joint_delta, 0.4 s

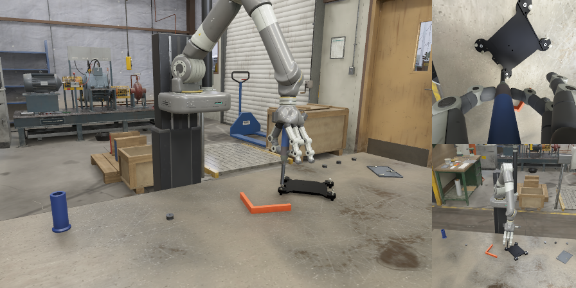R joints -28 35 -7 116 -14 31 19, 531 160 139, 10 -8 -99, 100 3 9, 23, tips 0 -26 157, 30 95 177, 0 20 160, -30 95 176. Torso joints 815. Base. Camera 1361 -598 426, -85 48 -22, 49 87 0

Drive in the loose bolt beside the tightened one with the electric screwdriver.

R504504503500503496498485t500515493i500500500m500475486r500500500 B500500500
